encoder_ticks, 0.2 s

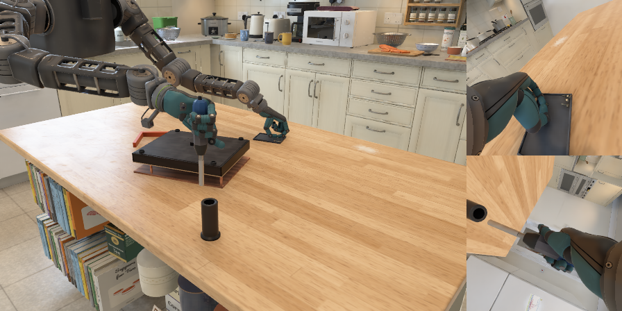R joints 67 45 -73 63 7 -29 -6, 809 -464 260, 60 -74 -31, 77 64 -4, 0, tips 64 97 79, 21 37 81, 5 31 66, -11 34 68. L joints 35 10 -17 55 -8 -55 54, 713 291 -4, 12 -9 -99, -82 -58 -4, 0, tips 18 -39 104, 20 -53 106, 7 -45 63, -10 -43 56. Torso joints 362. Base. Camera 1170 -1088 521, -40 84 -38, 90 43 -1
2813,2565,1220,2763,2125,1717,1977,0,64,97,79,21,37,81,5,31,66,-11,34,68,2446,2163,1858,2673,1962,1428,2664,0,18,-39,104,20,-53,106,7,-45,63,-10,-43,56,362,0,0,2048

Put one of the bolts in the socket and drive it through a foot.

2815,2567,1218,2766,2132,1716,1974,0,65,96,80,21,37,77,5,33,61,-12,36,65,2437,2138,1901,2667,1931,1434,2640,0,18,-43,103,20,-49,105,7,-44,63,-10,-43,56,361,0,0,2048
